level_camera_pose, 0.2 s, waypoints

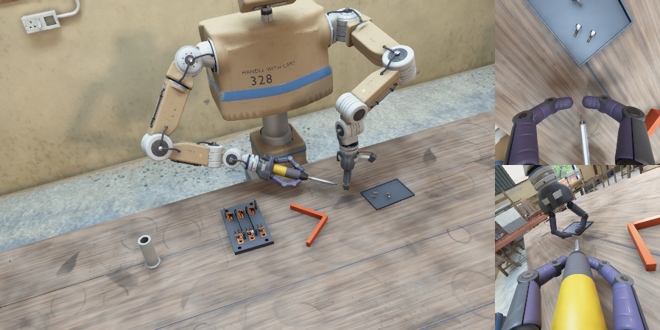R 63 960 1163, 94 28 -20, -31 47 -83, 26, tips 0 -21 146, 0 21 146. L 226 995 1132, 0 100 1, -28 1 -96, 12, tips 0 15 129, 0 -14 129. Base. Camera 1025, -7 61 79, 99 12 0
R516740541594528480469547417026t500500500i500500500 L556749533500600501472501404012t500500500i500500500 B500500500

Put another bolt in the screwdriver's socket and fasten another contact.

R511736534592536488474536410011t500522491i500467484 L561749531500600500453500412013t500501501i500499502
